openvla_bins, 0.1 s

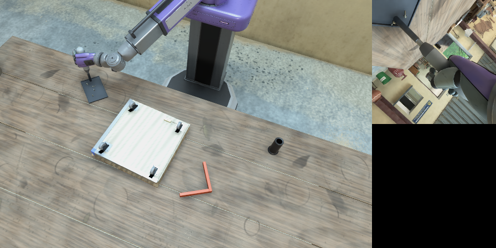R -510 -340 1307, -58 -68 45, -81 56 -18, 0, tips 35 65 102, 19 32 74, 6 29 74, -8 26 68, -19 27 70. Base. Camera 1107, 5 -53 -85

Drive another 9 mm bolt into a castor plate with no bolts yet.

127 127 127 128 128 128 1 128 128 128 128 128 128 128 128 128 128 128 128 128 128 128 128 128 128
